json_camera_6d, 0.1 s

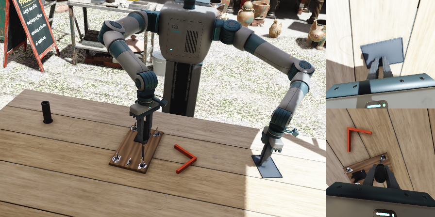R -81 114 1308, -7 84 53, -68 36 -64, 33. L 468 254 1451, -13 83 54, 5 55 -84, 13. Base. Camera 982, 8 -84 -54
{"right": {"position": [-0.081, 0.114, 1.308], "rotation": [0.733, 0.405, -0.547, -0.678, 0.356, -0.644], "gripper": 0.033}, "left": {"position": [0.468, 0.254, 1.451], "rotation": [0.990, 0.085, 0.114, 0.049, 0.548, -0.835], "gripper": 0.013}, "base": [0.000, 0.000, 0.000]}

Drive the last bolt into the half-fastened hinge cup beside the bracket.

{"right": {"position": [-0.083, 0.116, 1.309], "rotation": [0.733, 0.405, -0.547, -0.677, 0.356, -0.644], "gripper": 0.023}, "left": {"position": [0.468, 0.255, 1.451], "rotation": [0.990, 0.086, 0.114, 0.049, 0.549, -0.834], "gripper": 0.007}, "base": [0.000, 0.000, 0.000]}
